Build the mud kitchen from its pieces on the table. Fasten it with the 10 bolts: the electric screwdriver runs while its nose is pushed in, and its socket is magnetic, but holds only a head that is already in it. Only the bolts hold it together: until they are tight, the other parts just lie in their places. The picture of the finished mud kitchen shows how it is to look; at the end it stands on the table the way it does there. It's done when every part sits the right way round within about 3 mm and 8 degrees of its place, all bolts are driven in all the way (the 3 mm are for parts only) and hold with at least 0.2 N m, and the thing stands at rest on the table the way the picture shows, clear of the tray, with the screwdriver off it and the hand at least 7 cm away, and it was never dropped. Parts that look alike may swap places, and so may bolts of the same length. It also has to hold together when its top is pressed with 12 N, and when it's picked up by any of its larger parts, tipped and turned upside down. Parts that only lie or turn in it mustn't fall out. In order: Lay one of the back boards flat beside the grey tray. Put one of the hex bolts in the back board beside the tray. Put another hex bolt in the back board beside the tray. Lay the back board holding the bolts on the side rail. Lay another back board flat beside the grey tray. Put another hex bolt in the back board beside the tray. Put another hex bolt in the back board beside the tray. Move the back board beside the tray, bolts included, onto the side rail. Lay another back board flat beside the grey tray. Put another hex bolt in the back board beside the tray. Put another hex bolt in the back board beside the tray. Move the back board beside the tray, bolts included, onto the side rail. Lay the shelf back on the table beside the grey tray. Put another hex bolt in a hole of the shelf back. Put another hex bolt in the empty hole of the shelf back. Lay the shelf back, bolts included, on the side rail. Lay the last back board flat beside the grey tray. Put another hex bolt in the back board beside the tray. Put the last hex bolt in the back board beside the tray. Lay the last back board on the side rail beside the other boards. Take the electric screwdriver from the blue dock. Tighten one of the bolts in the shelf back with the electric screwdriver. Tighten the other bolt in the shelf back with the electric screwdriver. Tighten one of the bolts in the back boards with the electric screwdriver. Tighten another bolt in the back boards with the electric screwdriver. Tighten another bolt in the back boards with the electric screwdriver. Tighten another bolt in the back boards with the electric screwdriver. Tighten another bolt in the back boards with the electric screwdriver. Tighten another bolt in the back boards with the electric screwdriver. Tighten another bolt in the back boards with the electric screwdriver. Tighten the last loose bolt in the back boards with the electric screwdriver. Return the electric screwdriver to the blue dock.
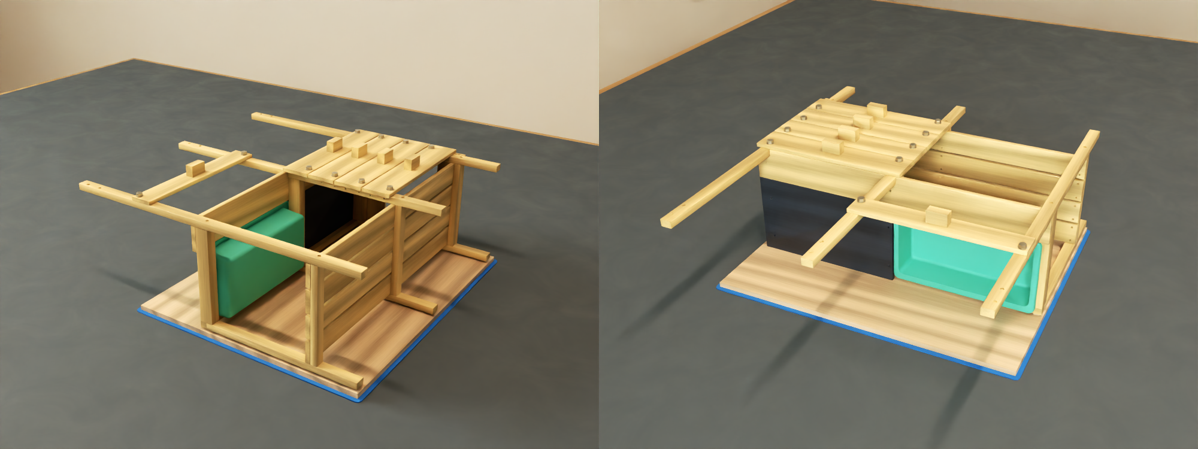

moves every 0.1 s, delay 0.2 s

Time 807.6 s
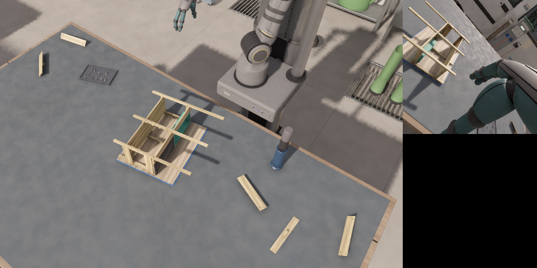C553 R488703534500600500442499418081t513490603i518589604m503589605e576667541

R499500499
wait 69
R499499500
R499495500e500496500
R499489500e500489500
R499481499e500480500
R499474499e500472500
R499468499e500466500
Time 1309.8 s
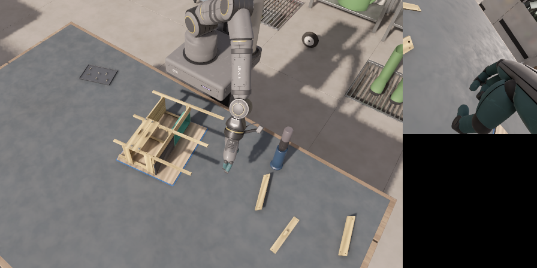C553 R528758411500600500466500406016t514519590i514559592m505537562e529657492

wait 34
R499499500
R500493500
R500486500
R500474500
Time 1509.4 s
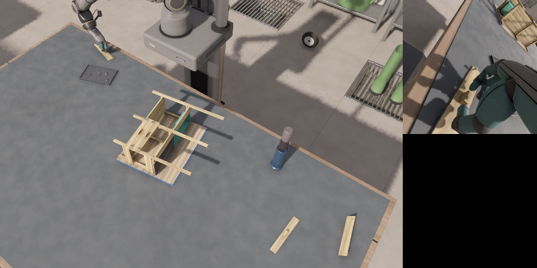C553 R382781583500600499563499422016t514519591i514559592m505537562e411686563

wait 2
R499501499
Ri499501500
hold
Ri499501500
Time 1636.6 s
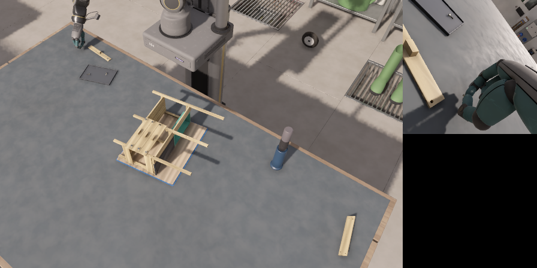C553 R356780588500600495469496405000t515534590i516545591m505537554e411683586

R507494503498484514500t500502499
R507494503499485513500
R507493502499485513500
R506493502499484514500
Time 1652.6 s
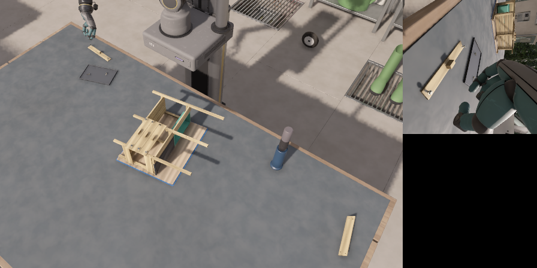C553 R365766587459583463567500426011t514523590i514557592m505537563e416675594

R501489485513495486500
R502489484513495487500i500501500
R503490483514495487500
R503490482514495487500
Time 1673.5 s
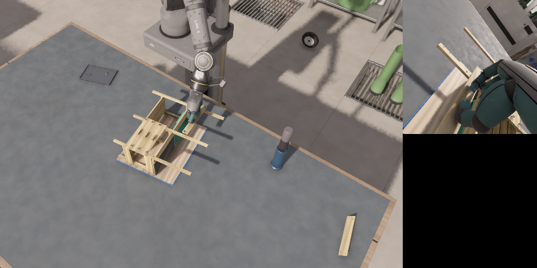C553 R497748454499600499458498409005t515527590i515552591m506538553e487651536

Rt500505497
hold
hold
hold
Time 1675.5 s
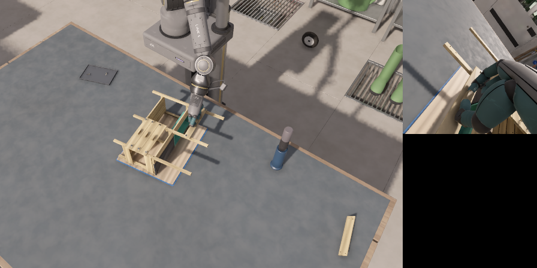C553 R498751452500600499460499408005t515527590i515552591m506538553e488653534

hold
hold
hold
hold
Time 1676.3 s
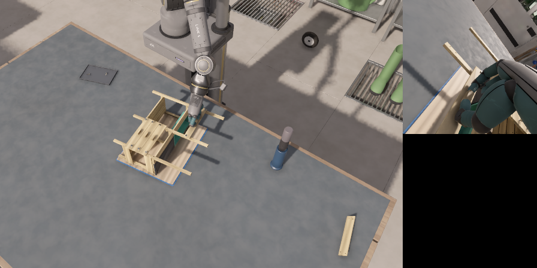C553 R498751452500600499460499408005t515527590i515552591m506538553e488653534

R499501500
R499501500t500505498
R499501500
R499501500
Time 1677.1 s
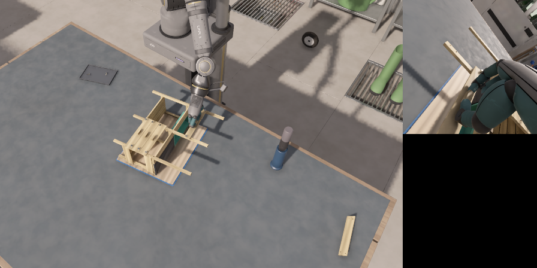C553 R498752452499600497459497409005t515527590i515552591m506538553e490654533

hold
R499499502
hold
R499499502
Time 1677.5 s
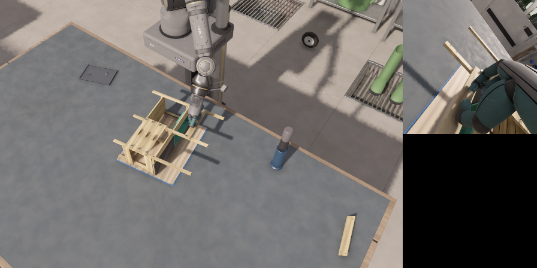C553 R498752452499600497458497409005t515527590i515552591m506538553e490654533

hold
hold
R499500500
hold
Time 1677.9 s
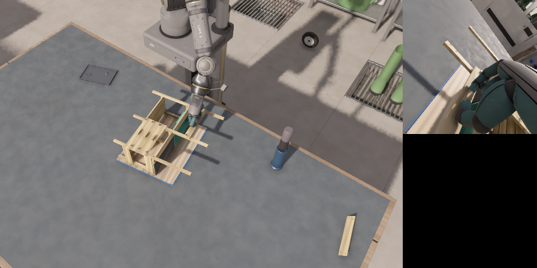C553 R498752453499600497458497409005t515527590i515552591m506538553e490653534

hold
hold
hold
hold
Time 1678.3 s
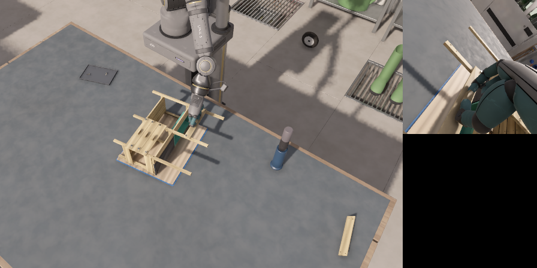C553 R498752453499600497458497409005t515527590i515552591m506538553e490653534

hold
hold
hold
hold
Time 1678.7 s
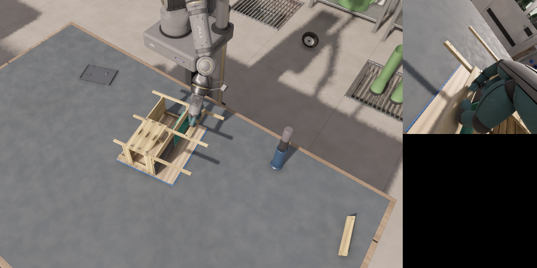C553 R498752453499600497458497409005t515527590i515552591m506538553e490653534

hold
R500500501
hold
R500500501499501500500
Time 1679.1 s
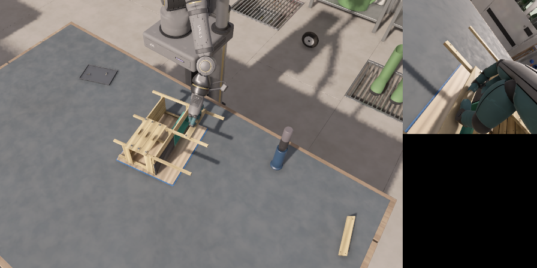C553 R498752453499600497458497409005t515527590i515552591m506538553e490653534

R499500501
R500500501
R500501501
hold
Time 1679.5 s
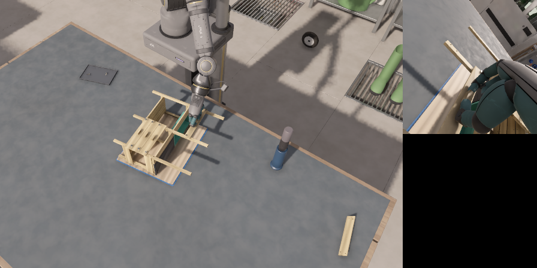C553 R498752453499600496458496409005t515528590i515552591m506538553e490654534

R499501500
hold
hold
R498500500
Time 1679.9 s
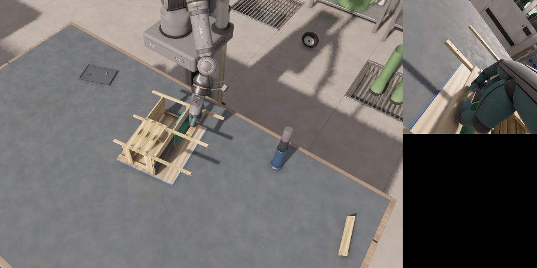C553 R498753453499600496458496410005t514528590i515552591m506538553e491654534

R499500499
hold
R499500498
hold
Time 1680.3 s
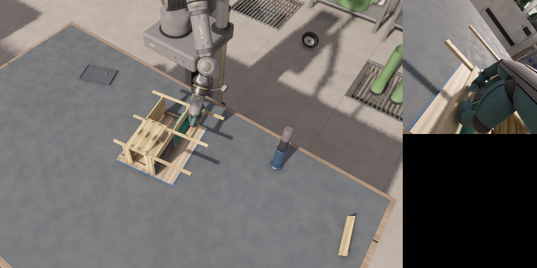C553 R498753453499600496458496410005t515528590i515552591m506538553e491654534

R498500499
hold
R499500500t501506498
hold
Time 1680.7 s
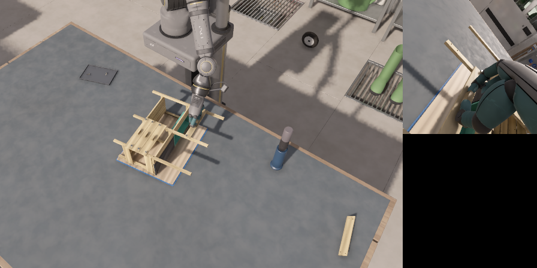C553 R498753453499600496458496410005t514527590i515551591m506538553e491654534

hold
hold
hold
hold
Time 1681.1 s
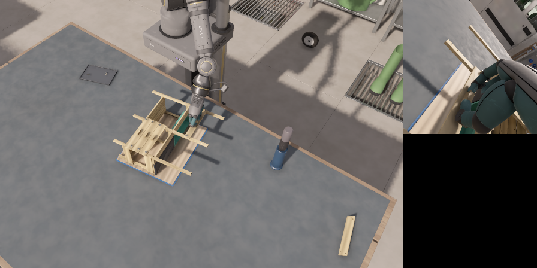C553 R498753453499600496458496410005t514527590i515551591m506538553e491654534

hold
hold
hold
hold
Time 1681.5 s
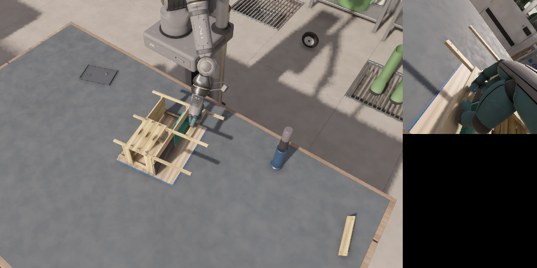C553 R498753453499600496458496410005t514527590i515551591m506538553e491654534

hold
hold
hold
Rt501504498i500497499
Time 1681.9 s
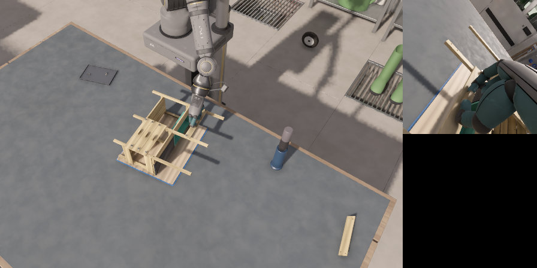C553 R498753453499600496458496410005t514527590i515551591m506538553e491654534

Rt500501500i500499500
Rt500499500i500501500
Rt500498500i500502500
Rt500498500i500503500
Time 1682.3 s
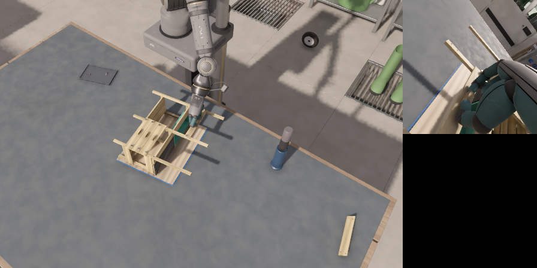C553 R498753453499600496458496410005t514527590i515551591m506538553e491654534

Rt500497500
Ri500502500m500499504
Rm500500505
Rt500497500i499503500m500500506
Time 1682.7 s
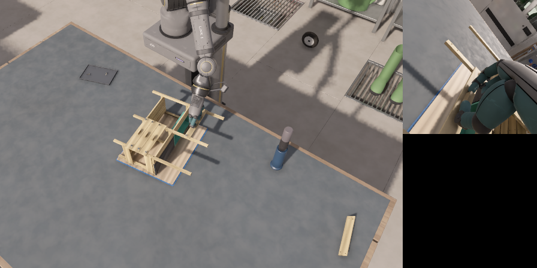C553 R498753453499600496458496410008t514525590i515554591m506538553e491654534

R499499500m500500505
Rt500497500i499503500m500499504
Rt500497500i500503500m500499503
R499498500
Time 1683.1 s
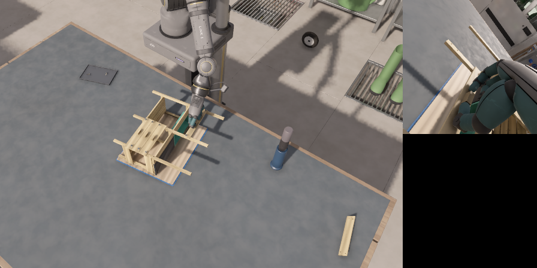C553 R498753453499600496458496410012t514522590i514557591m506537559e491654534

R498496500
R498494500
R499491501
R500487501
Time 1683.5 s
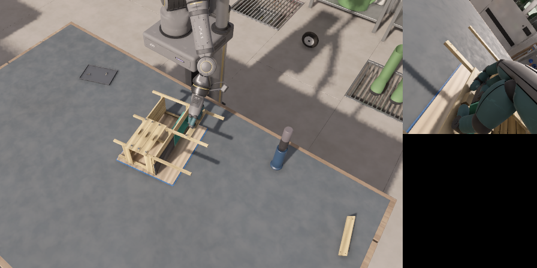C553 R498753453499600496458496410016t514519590i514559591m506536562e490654534

R501481505
R502476510
R504471517
R504469521
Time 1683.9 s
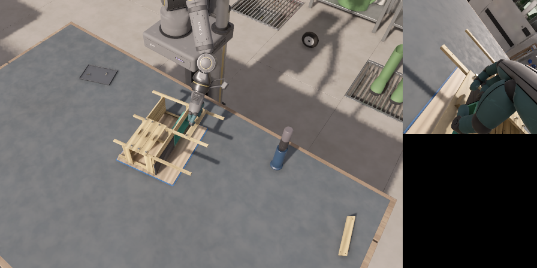C553 R498748453499600496458496410016t514519590i514560591m506536562e489652536

R504472518
R502479512
R500488506
hold
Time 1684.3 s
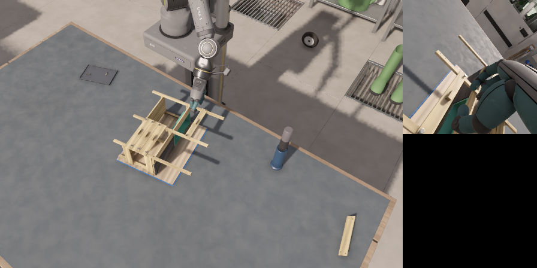C553 R500738460499600496458496410016t514519590i514560591m506536562e486645544

hold
hold
hold
hold
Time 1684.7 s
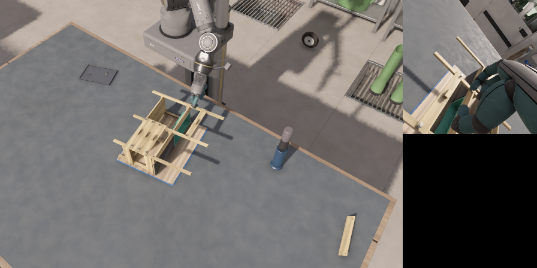C553 R500735461499600496458496409016t514519590i514560591m506536562e485644546

hold
hold
hold
hold
hold
hold
R499499500
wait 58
R499497500
R500489500
R500478500
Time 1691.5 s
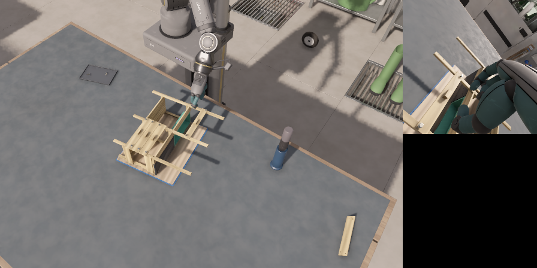C553 R500735461499600496458496410016t514519590i514560591m506536562e485644546

R499464500
R497457500
R497460501
R498471502
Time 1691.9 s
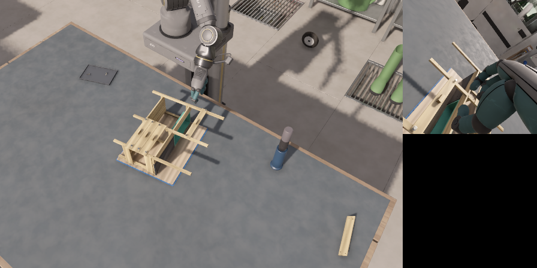C553 R501726461499600496458496410016t514519590i514560591m506536562e484642549

R499485501
R499494501
hold
hold
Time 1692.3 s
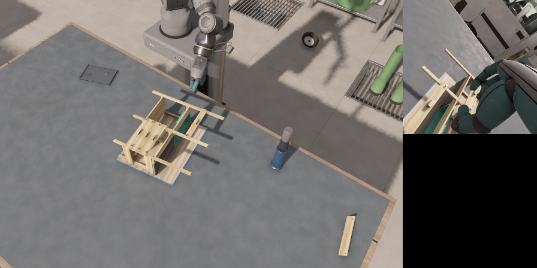C553 R500716461499600496458496410016t514519590i514560591m506536562e481640554

R499500500
B500501500
B500505500
B501512500
B502520500
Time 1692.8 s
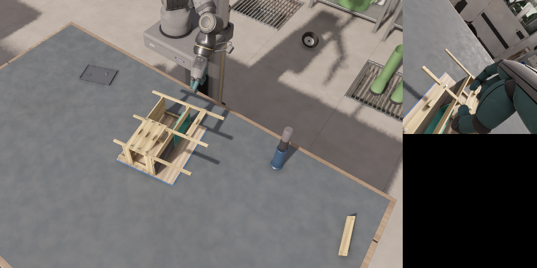C553 R500716461499600496458496410016t514519590i514560591m506536562e481640554

B502528500
B503535500
B503542499
B504549499
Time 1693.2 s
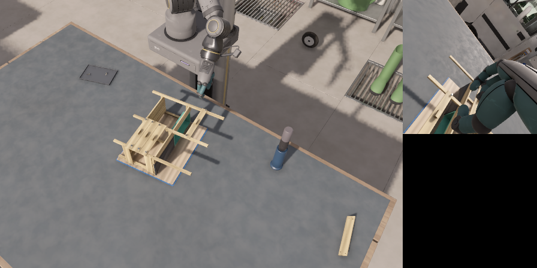C553 R508716455499600496458496410016t514519590i514560591m506536562e487640549

B504555499
B505560500
B505564500
B505567499
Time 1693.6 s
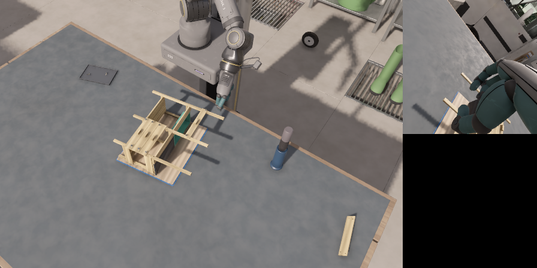C553 R524716441499600496457496410016t514519590i514560591m506536562e503640536

B505570499
B506572499
B506573500
B506573500
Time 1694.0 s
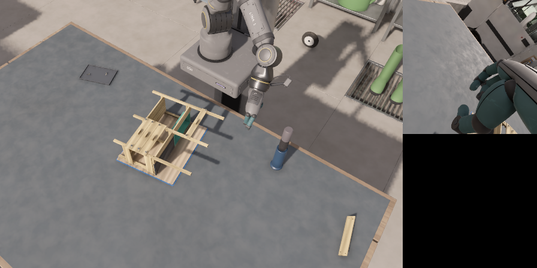C553 R546716423499600496457496410016t514519590i514560591m506536562e524640517

B506573499
B505571499
B505568499
B505565499
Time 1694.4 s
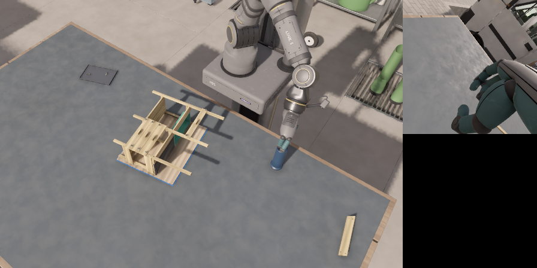C553 R566716405499600496457496410016t514519590i514560591m506536562e548640497

B505561500
B504556500
B504551499
B504545499
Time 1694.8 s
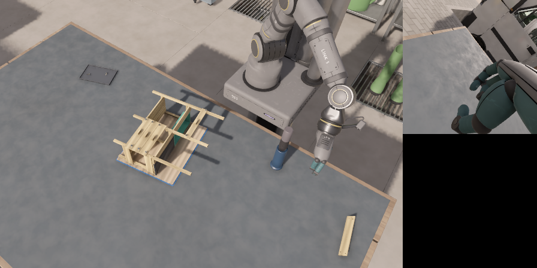C553 R587716386499600496457496410016t514519590i514560591m506536562e569640479

B503538500
B502531500
B502523500
B501515500
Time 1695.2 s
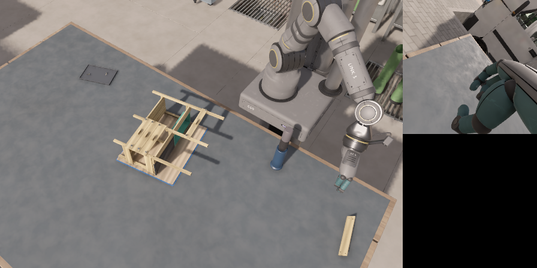C553 R603716372499600496457496410016t514519590i514560591m506536562e584640466

B501508500
hold
hold
hold
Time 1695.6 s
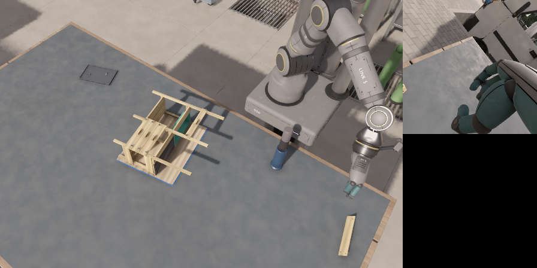C553 R608716369499600496457496410016t514519590i514560591m506536562e589640462

hold
hold
hold
hold
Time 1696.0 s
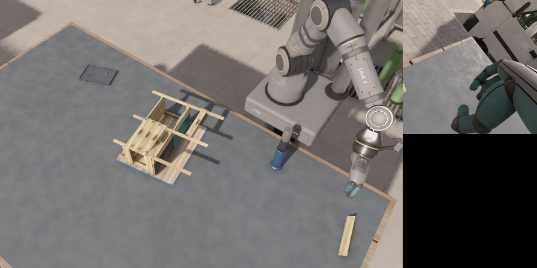C553 R607716369499600496457496410016t514519590i514560591m506536562e589640461

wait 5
Rt500498503i499503504m500500503
Rt500492510i499511511m499501516
Rt501480514i501522513m498518534
Rt500475510i502525508m498546539
Rt499480504i504515503m499546526
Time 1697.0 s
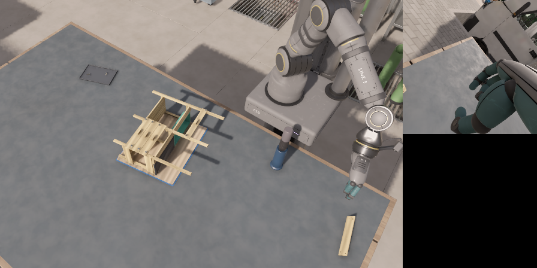C553 R607716369499600496457496410025t514514597i513567600m505536572e589640461

Ri504507500m500533509
Rt499495499m500518500
hold
hold
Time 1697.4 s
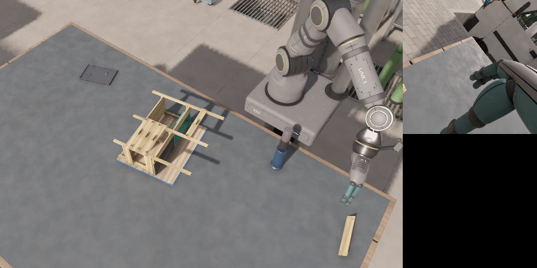C553 R607716369499600496457496410081t513491604i517588605m503583606e589640461

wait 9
R499501500t500503501i500497500m500497500
R499506499501497499500i500498501m500499500
R499513497502493498500t500511503i500494502m500496501
R500524493502488497500t500520504i499489502m500493501
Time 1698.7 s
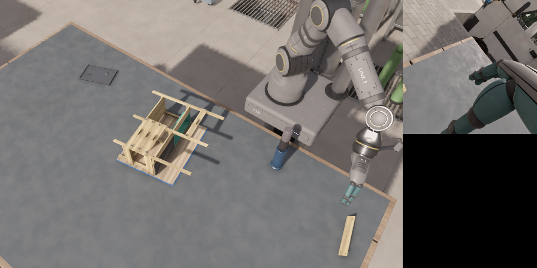C553 R607716369499600496457496410081t513490603i518586605m503589605e589640461

R501534490502484496500t500519503i499488502m500492501
R502541489502482496500t500521501i499487501m500492500
R502544490501481496500t500512500i500493500
R503544492499482497500t500511499i500493499m500495499
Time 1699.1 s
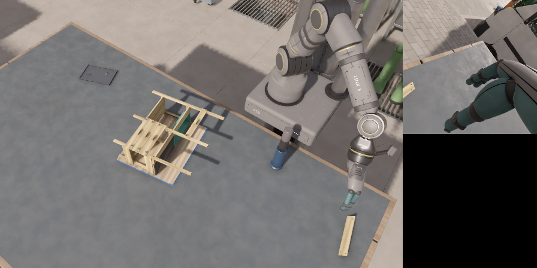C553 R608724367502600499469500405059t513507607i517575608m503582606e589641457

R503544494497482497500t500504498i500497498
R502542497496483497500t501506498i500496499m500496500
R501539499495483497500t500498498i501495498m500484500
R499533501495483497500t499491499i501501499m500490500
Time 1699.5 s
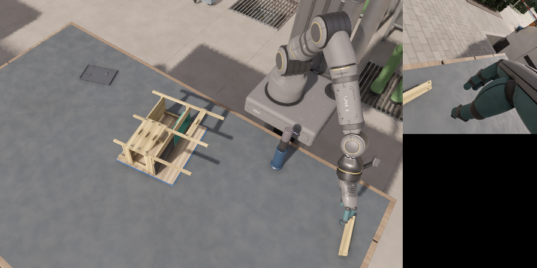C553 R610740363506600500492500400037t513521607i517565607m503576605e589646449

R497528502495482499500t499492499i501501499m500492499
R496523500496482500500t499490500i500508500m500504500
R497520499498481502500t500497500i500502500m500501500e504514485
R498517497499481503500t500493500i500506500m500506500
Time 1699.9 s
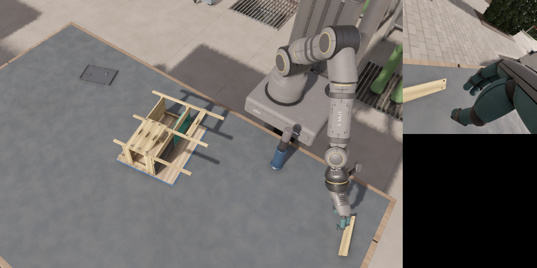C553 R610754363509600496514495401035t513516605i518564605m503564605e595651443

R499513495500480504500t500498500i500502500m500502500
R501509494502480504500t500496500i500504500m500504500
R501506493503481504500t500499500i500501500m500501500
R502504492504481505500
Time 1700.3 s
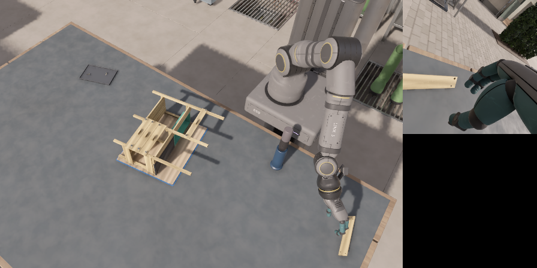C553 R609761362507600496538494408046t512510605i518569606m503569605e596656437

R503502490505481506500t500502500i500498500m500498500
R504499489506481507500t501506500i500497500
R504496489506482507500t501513498i500493499m500496499
R506493488507482507500t501521496i499487498m500493499
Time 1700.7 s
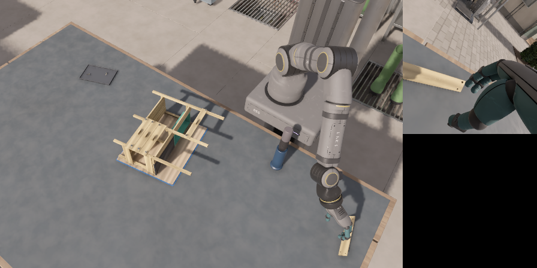C553 R610763359500600501560501420048t512509605i518570606m503570605e595661433

R508492488507483508500t501519496i499487498m500492499
R509490488507483509500t499492501i500502501m500500501
R509489489507483509500t499486503m500502501
R509488490507484509500
